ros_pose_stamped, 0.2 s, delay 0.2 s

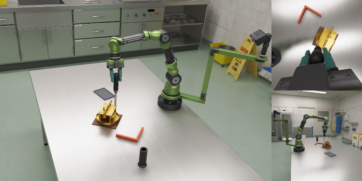R 312 -281 273, 20 19 -96, 68 -74 0, 38. Camera 1715 333 1079, -82 -28 -50, -36 93 7
pose: {position: {x: 0.3123, y: -0.2805, z: 0.2734}, orientation: {x: -0.922, y: -0.359, z: -0.132, w: 0.054}}
gripper: {position: 0.0377}

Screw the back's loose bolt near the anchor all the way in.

pose: {position: {x: 0.3121, y: -0.2813, z: 0.2751}, orientation: {x: -0.962, y: -0.235, z: -0.137, w: 0.036}}
gripper: {position: 0.0000}
